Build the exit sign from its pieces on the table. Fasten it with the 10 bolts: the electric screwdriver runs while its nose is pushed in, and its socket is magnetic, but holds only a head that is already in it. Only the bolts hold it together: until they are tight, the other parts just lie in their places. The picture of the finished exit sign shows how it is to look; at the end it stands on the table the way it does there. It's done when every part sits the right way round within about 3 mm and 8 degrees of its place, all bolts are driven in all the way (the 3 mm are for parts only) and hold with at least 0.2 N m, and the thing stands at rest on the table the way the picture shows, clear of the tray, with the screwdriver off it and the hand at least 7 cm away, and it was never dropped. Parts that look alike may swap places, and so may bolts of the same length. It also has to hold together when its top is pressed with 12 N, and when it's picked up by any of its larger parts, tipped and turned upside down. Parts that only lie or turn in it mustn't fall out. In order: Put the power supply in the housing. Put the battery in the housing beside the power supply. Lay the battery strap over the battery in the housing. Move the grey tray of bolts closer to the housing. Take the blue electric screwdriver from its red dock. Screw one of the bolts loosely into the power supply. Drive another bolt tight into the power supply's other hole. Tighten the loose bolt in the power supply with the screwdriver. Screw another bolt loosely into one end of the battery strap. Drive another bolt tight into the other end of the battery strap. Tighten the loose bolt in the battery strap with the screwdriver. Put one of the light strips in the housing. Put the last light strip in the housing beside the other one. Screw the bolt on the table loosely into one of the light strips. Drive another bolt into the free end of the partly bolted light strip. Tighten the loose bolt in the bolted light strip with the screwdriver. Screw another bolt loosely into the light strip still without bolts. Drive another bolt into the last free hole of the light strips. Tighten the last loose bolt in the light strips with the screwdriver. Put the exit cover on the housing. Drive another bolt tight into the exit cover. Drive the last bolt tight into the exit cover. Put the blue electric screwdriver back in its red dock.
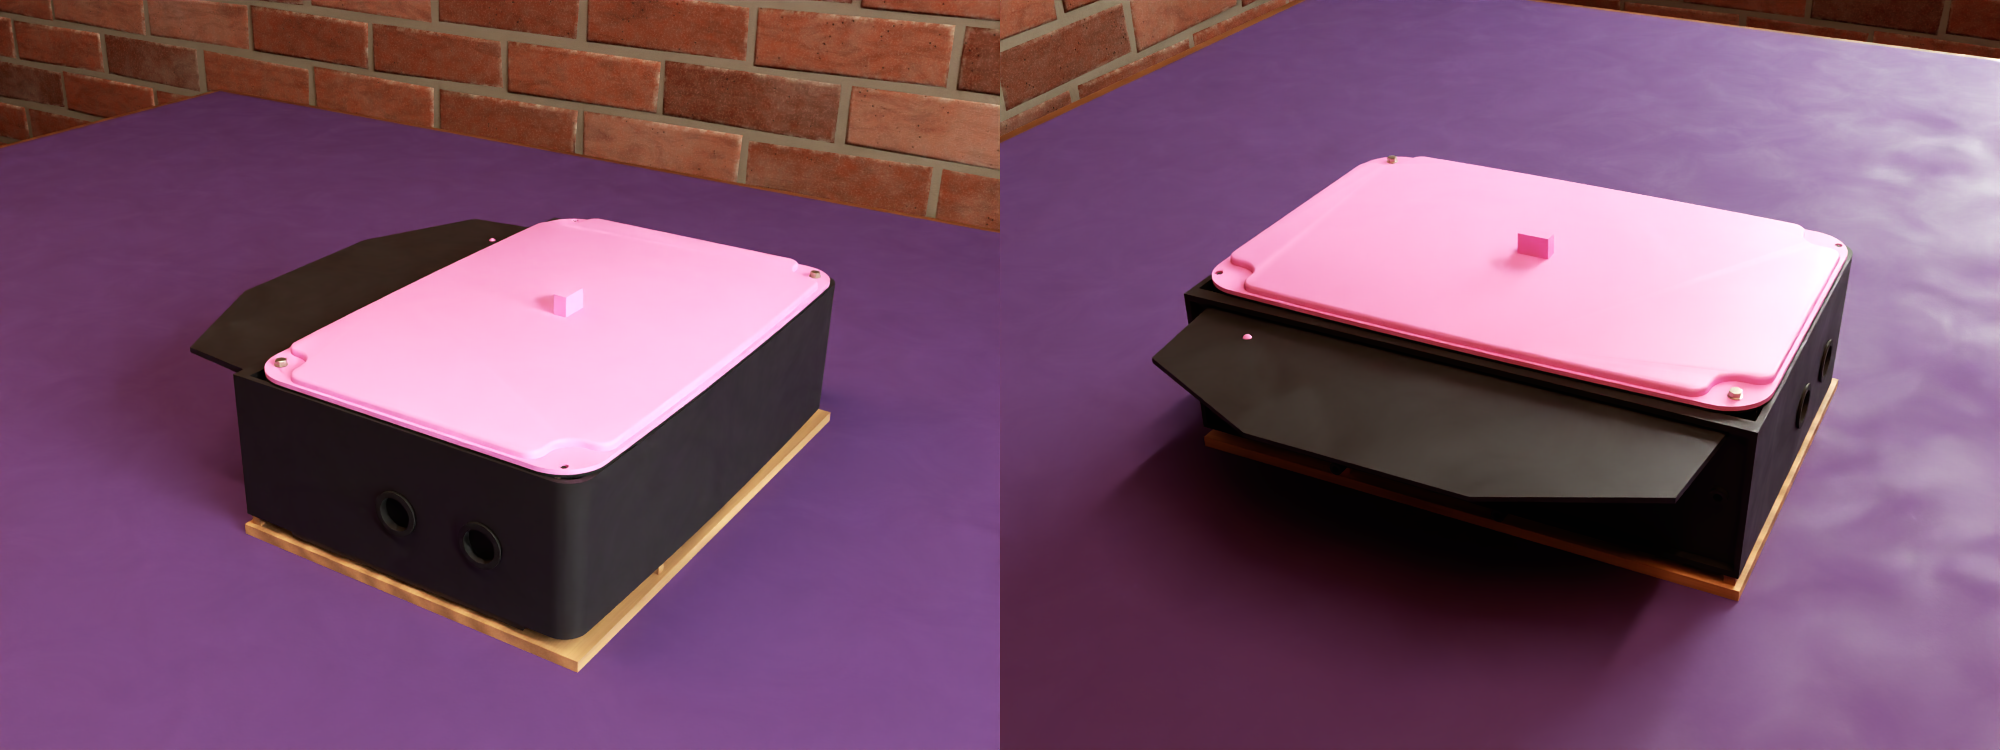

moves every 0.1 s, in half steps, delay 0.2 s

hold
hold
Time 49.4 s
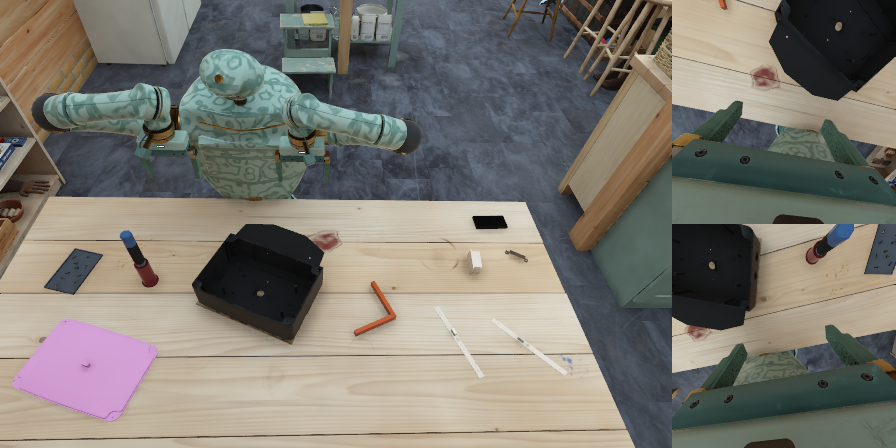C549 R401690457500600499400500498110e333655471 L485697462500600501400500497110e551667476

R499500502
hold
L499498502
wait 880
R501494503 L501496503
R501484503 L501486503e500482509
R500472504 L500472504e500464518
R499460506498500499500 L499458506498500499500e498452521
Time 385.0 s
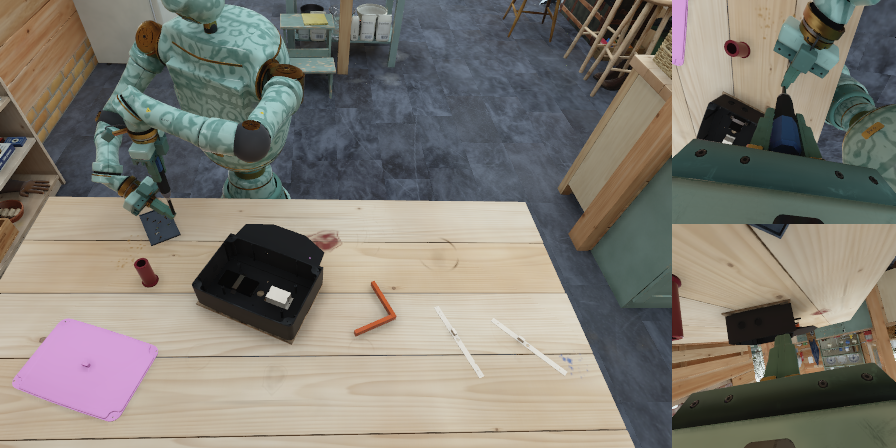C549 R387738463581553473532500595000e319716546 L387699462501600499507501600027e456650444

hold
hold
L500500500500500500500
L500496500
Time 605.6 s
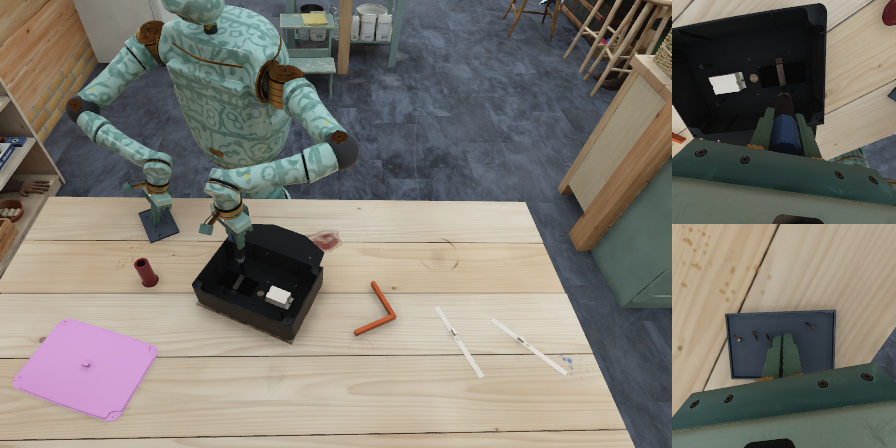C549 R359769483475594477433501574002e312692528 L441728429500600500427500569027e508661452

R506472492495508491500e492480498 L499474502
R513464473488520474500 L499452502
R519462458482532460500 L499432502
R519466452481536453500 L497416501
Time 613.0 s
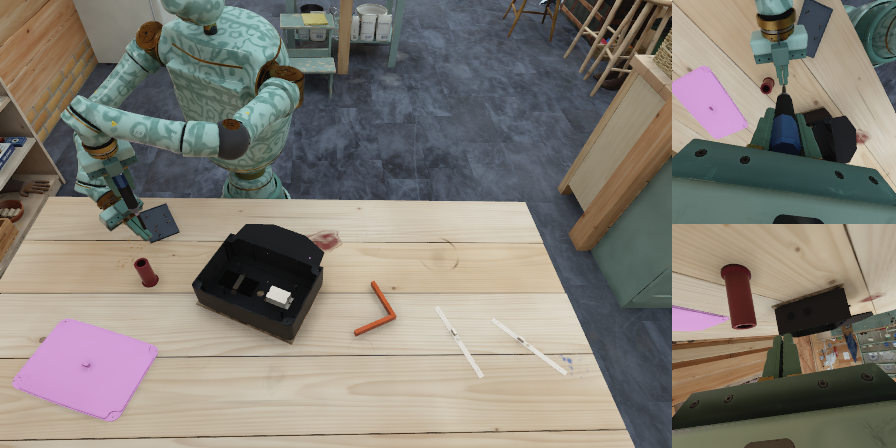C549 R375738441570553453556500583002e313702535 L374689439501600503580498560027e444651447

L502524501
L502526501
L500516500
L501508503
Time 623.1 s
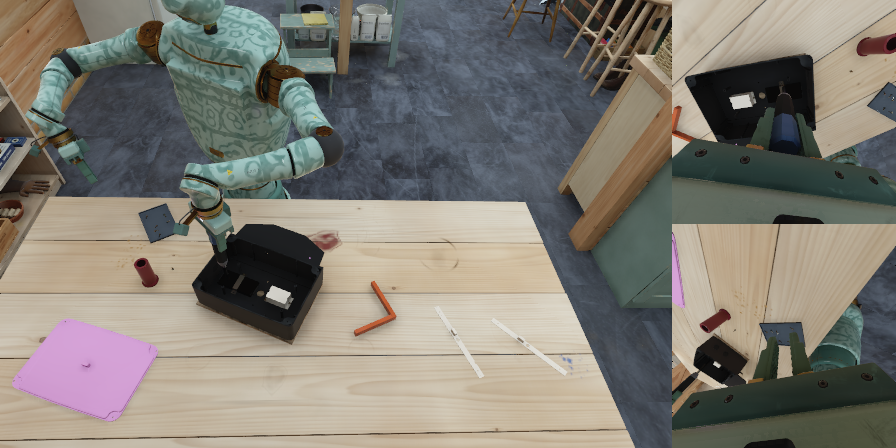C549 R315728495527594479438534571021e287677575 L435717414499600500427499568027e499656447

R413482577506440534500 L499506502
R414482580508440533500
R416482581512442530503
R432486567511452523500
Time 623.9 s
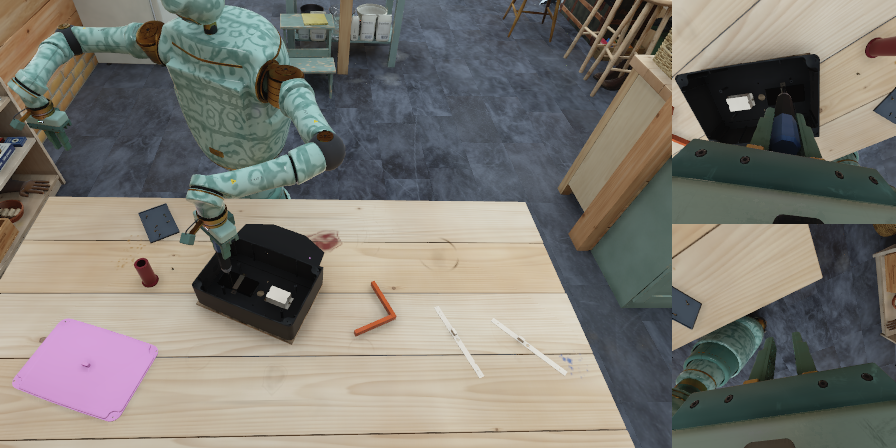C549 R287722521500600499401500516024e287668593 L435719414500600500427500569027e500658447

hold
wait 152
R504500500500498500503
R521506493498492499500 L502490501
R544516484495486496497 L502482501
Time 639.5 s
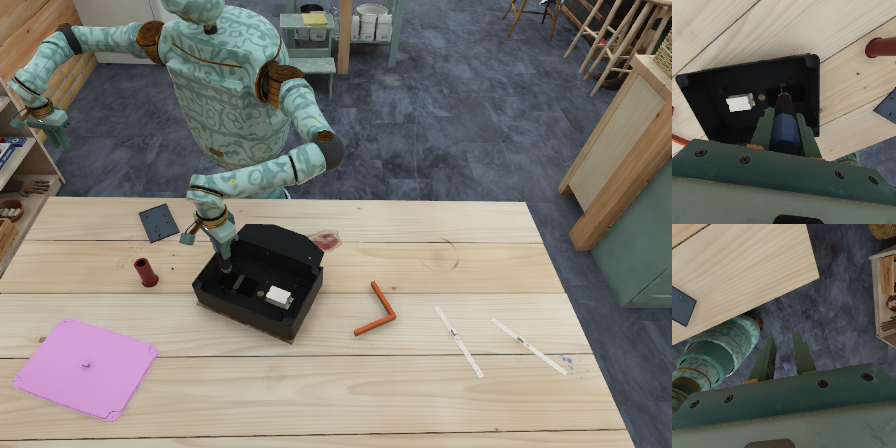C549 R287723521500600499401500516024e287668592 L435719414500600500427500569027e500658447

R567524473494478495500 L502468501
R584532465492472494495 L508456502
R591536465490472493500 L530450511500502500500
R592536467489472495500 L556452521501504498500
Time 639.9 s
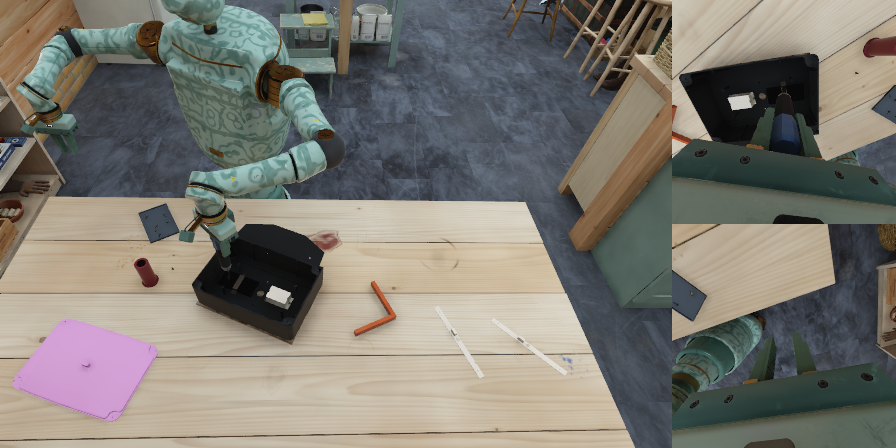C549 R301728515504600495400504499019e287672588 L436713414499600500427500569027e500655448

R593534470489472495500 L570454525501506498500
R591534469489472495495 L574454525500506500500
R589534468489472495500 L575456524500506500500
R590534471487472496500e513536455 L572456522503506499500
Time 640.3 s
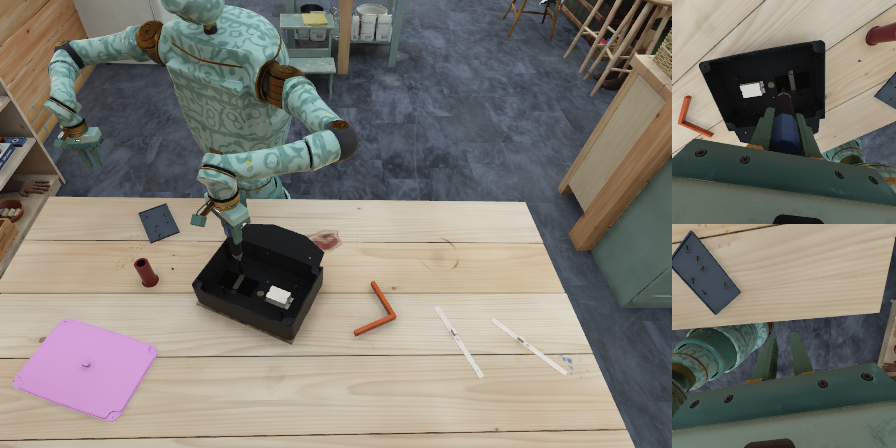C549 R321736507509599489403507478014e288680579 L449703419500600500430500572027e513653455

R591534469487472496500 L557464519503506499500
R590534466488472496496 L542474514500504500500
R588536465487472498500 L523486507
R588534465486472497500
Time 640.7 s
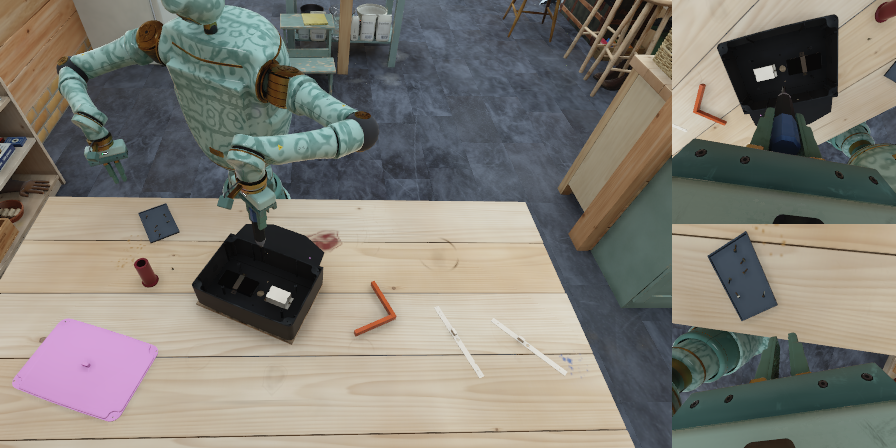C549 R338743500514598484409507459010e292690567 L461696423500600501433499574027e522653462

R588532465486472497500
R583534467486474497500
R566544475489480499500
R544552484491486500503
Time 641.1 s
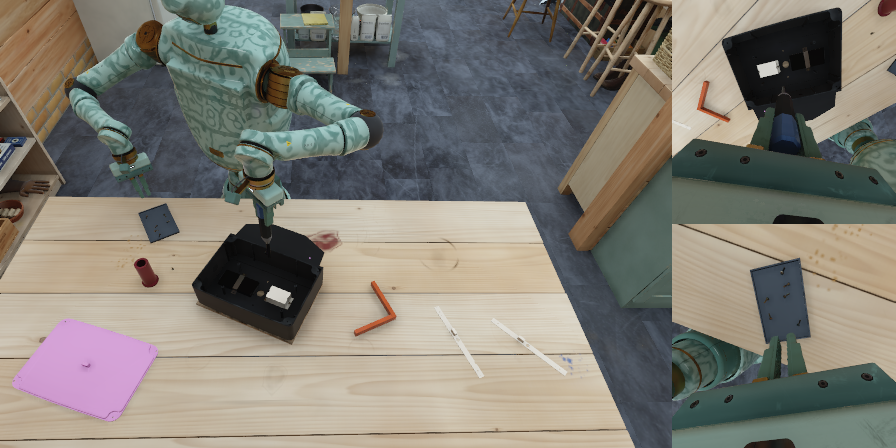C549 R358751492520595478420503440010e300700556 L463695423500600501433499574027e523653463

R522548491496494500503
R505536498498498499503
R497520501498500499503
R496506503499500502503
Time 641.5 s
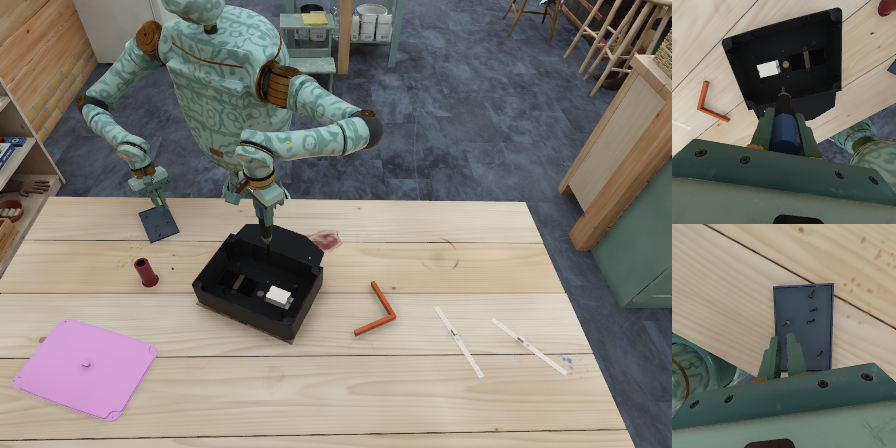C549 R366761489522594476425500433010e305707555 L463695423500600501433499574027e523653463

R497500501499500502503
R500498500500500500496
hold
R499500502
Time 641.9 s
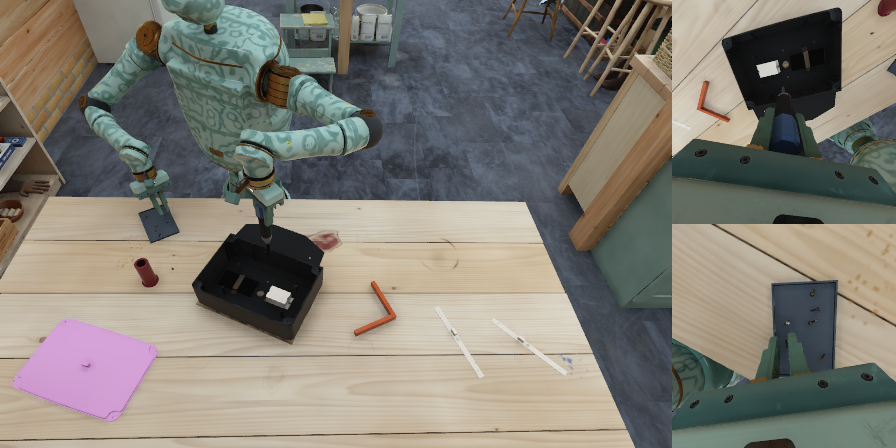C549 R366763489522594475426500433008e305707555 L463695423500600501433499574027e523653463

hold
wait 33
R500504500
R501514503
R501522503500502500500
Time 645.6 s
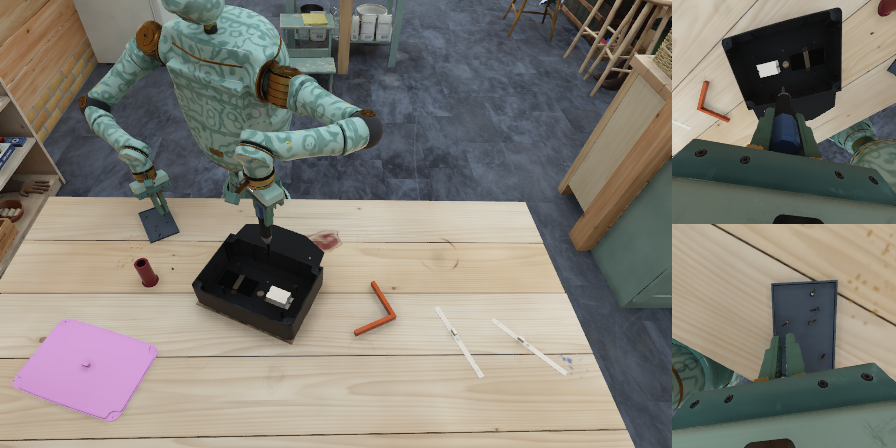C549 R366764489522594475426500433008e305708555 L463695423500600501433499574027e523653463

R502524501
R502520501
R500512500
R500506500
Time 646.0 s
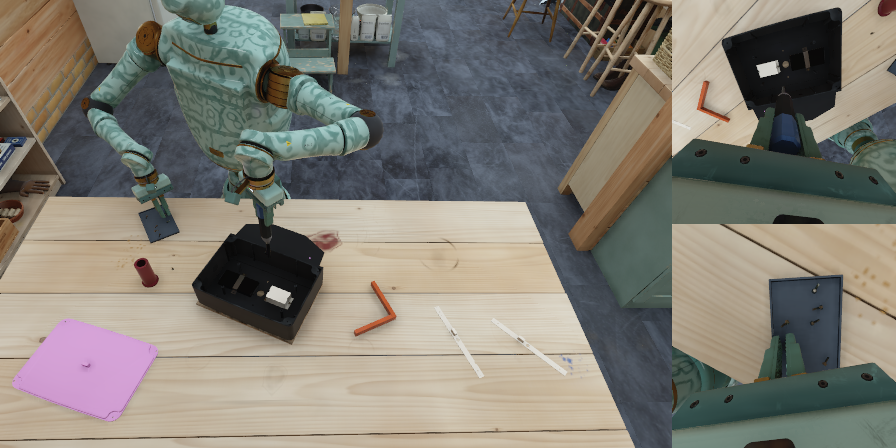C549 R366769489522594475425500434008e307710556 L463695423500600501433499574027e523653463

hold
R499502502500500500497
hold
R499502502500500500497
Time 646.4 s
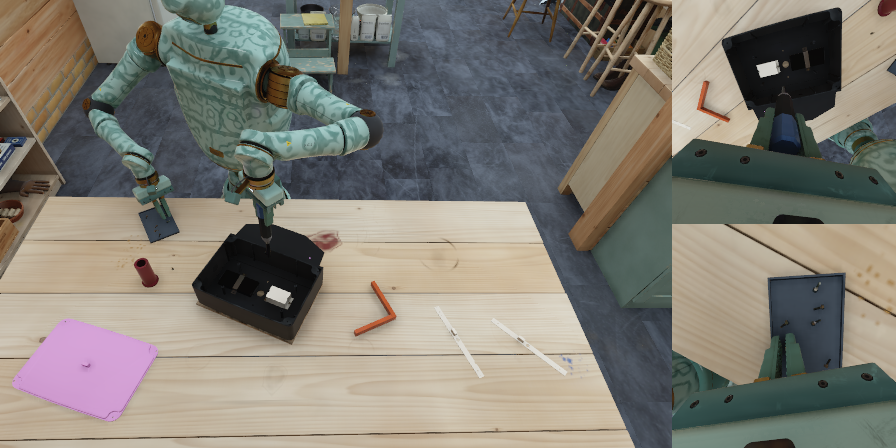C549 R366769489522594475425500434002e307710556 L463695423500600501433499574027e523653463

hold
hold
R499502502500500500504
hold
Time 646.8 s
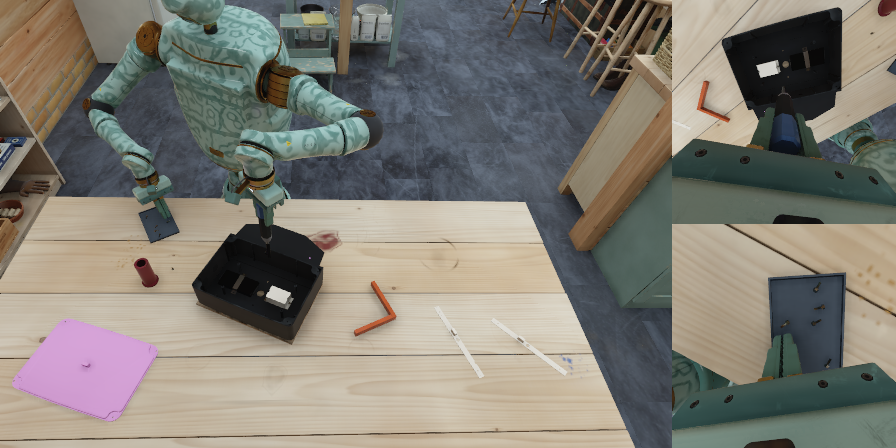C549 R366769489522594475425500434002e307710556 L463695423500600501433499574027e523653463

hold
hold
hold
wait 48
R499496502 L489496508500506500500
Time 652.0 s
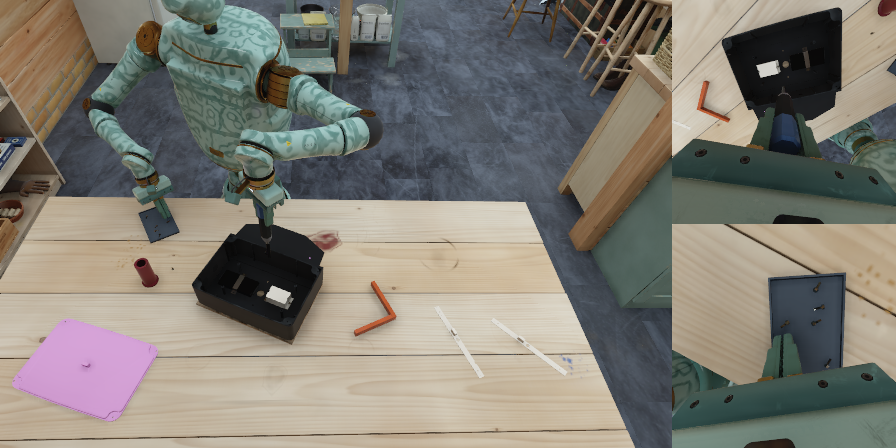C549 R366769489522594475425500434002e307710556 L463695423500600501433499574027e523653463

R499482502500502500500 L468492520500520500500
R504468495503514490500 L442492532500532500500
R512464486510538476500 L422492542499542502500
R518466478515556465500 L412492548499548502500
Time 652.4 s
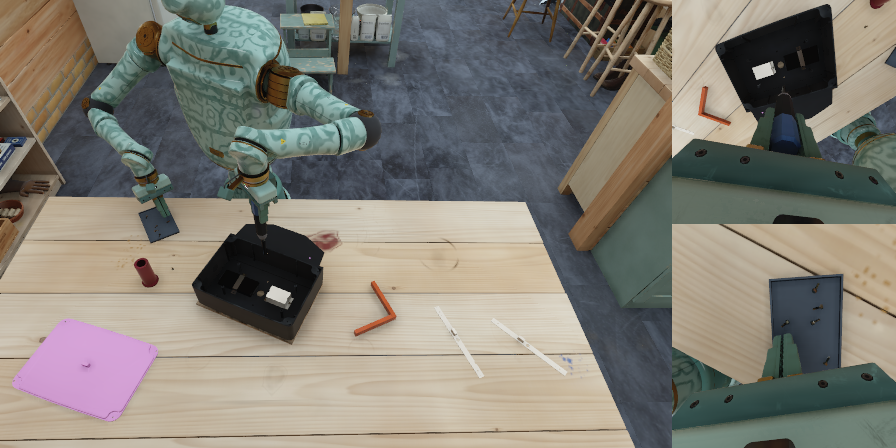C549 R366765489524594475422503437002e306709556 L456694427500600501444499583027e520651460

R520472477519562462500 L408492551499550502500
R522476477521564461500 L405490553499552502500
R522476477522562460500 L406490552499552502500
R520474477525560459500 L406490552499552502500
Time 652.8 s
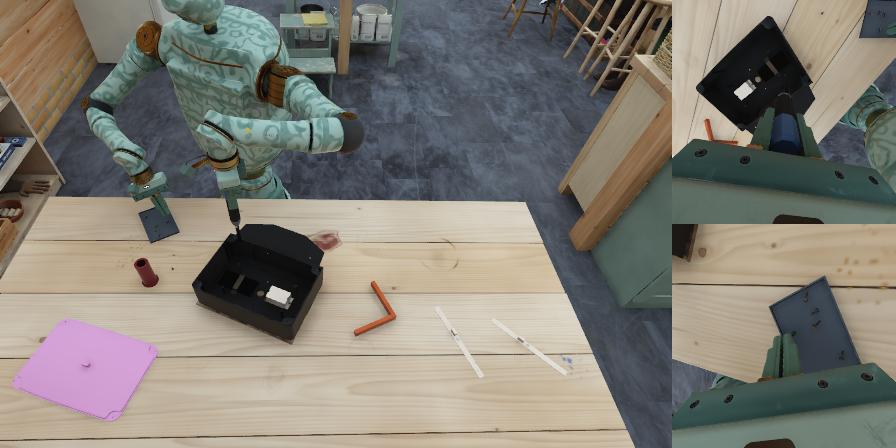C549 R371758483539588473408537486002e307710555 L433693439499600500484500599027e507648452

R520476477529558459500 L406492552499552502500
R520476477532556458500 L406492550499552502500
R520474477534554459500 L405490549496550503500
R520474477538554459500 L405490549496550503500
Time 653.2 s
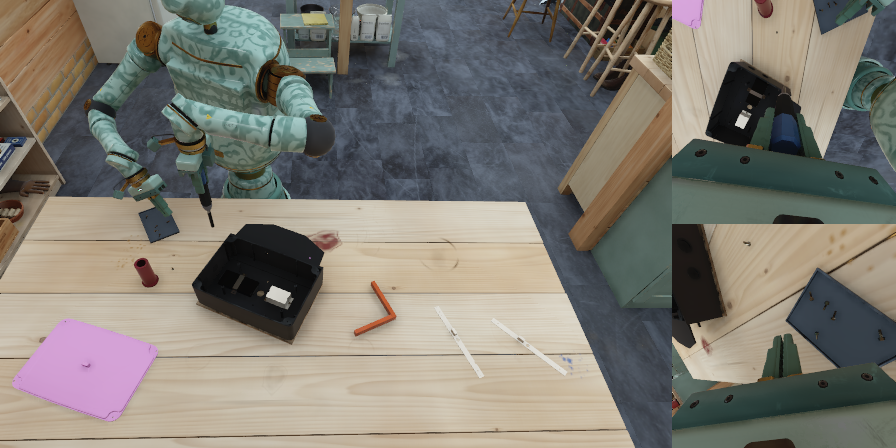C549 R376753477554579471429561535002e309711555 L412691450498600500523501597027e488646445

R520474477540552459500 L405488549497552501500
R521474475541550458500 L414488543499546502500
R519474476543548459500 L434490534499536502500e427508500
R520474477547544459500e514508489 L457492524499524502500
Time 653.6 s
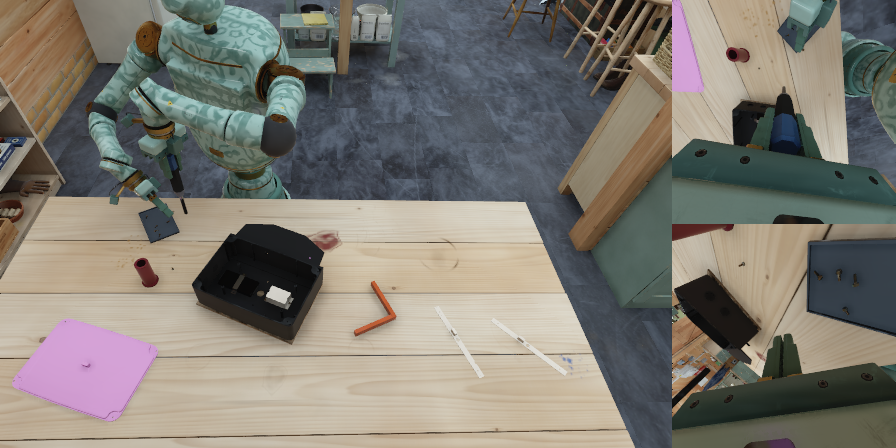C549 R380748472565570471465561571002e311712552 L394690460497600499553502585027e466644443

R520474477550542458500 L479494510499510502500
R522472477549540459500
R521476479552538459500 L504502502
R516476477548534461500
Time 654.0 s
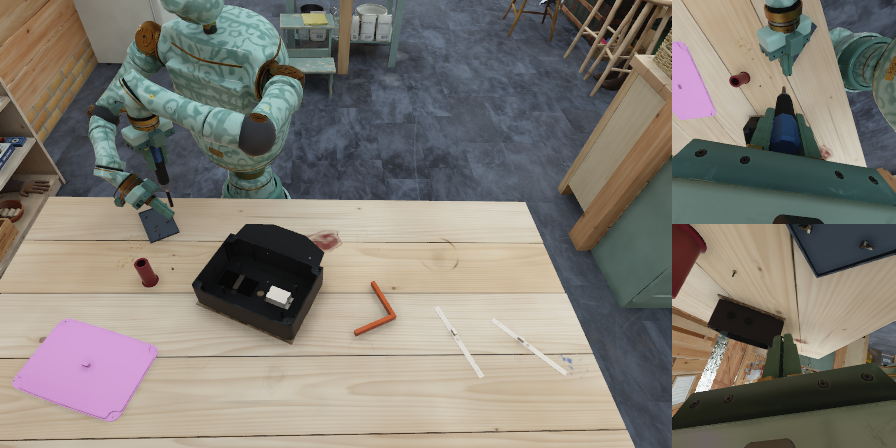C549 R385742467576559471509534594002e314713549 L389689463496600499562503578027e460645444

R512482484538524472500
R509486491524514483500
R505494498511506492500
R502498501
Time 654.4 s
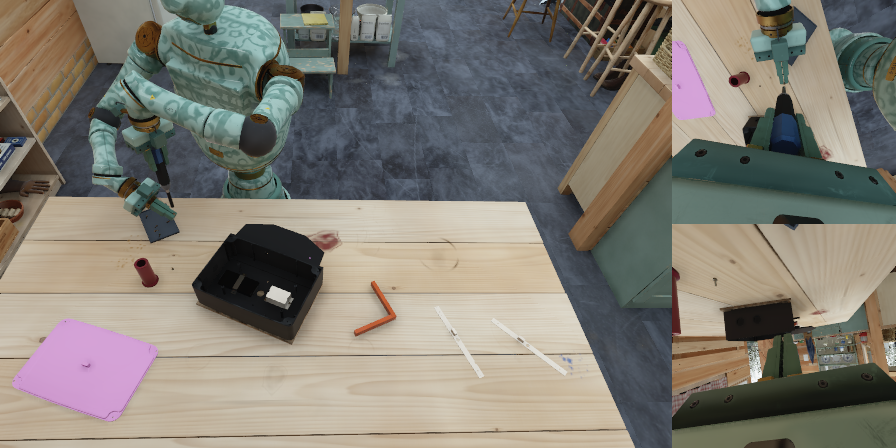C549 R387738463583548472532500595002e315713546 L389689463496600499562503579027e460645444

hold
hold
hold
hold
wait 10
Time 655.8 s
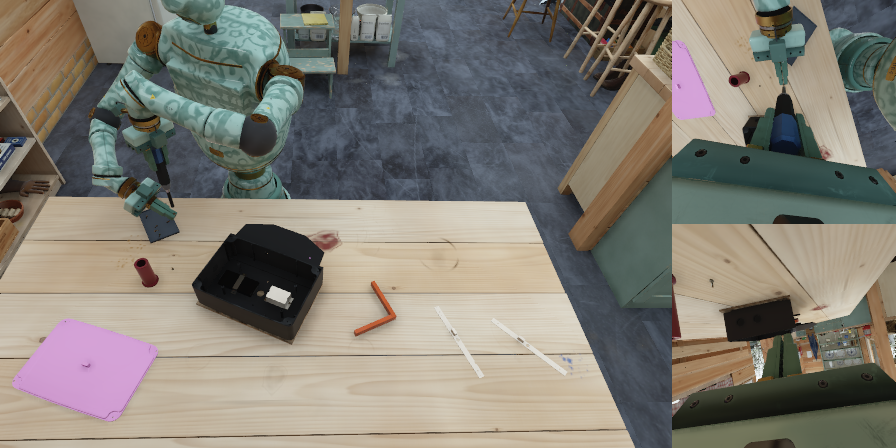C549 R387738463583548472532500595002e315713546 L389689463496600499562503579027e460645444

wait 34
L502500501
L499508502
L497516501
L497524501
L499524502
L500518500
